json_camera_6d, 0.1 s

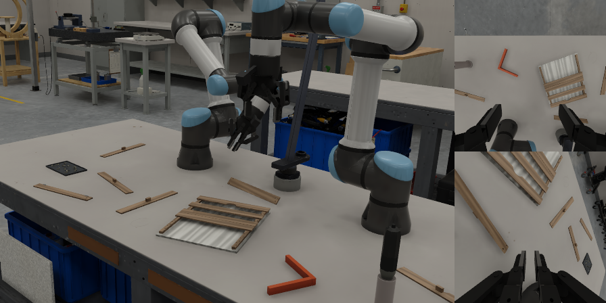R 26 -28 1937, -52 85 -5, -81 -51 -29, 14. L 88 -94 1346, -4 96 28, -75 -21 63, 85. Camera 698, 3 -96 -29
{"right": {"position": [0.026, -0.028, 1.937], "rotation": [0.279, 0.109, -0.954, -0.810, -0.508, -0.294], "gripper": 0.014}, "left": {"position": [0.088, -0.094, 1.346], "rotation": [-0.659, 0.188, -0.728, -0.751, -0.211, 0.625], "gripper": 0.085}}

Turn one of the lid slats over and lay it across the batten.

{"right": {"position": [0.046, -0.014, 1.951], "rotation": [0.523, 0.185, -0.832, -0.668, -0.517, -0.535], "gripper": 0.014}, "left": {"position": [0.088, -0.094, 1.346], "rotation": [-0.659, 0.188, -0.728, -0.751, -0.212, 0.625], "gripper": 0.085}}
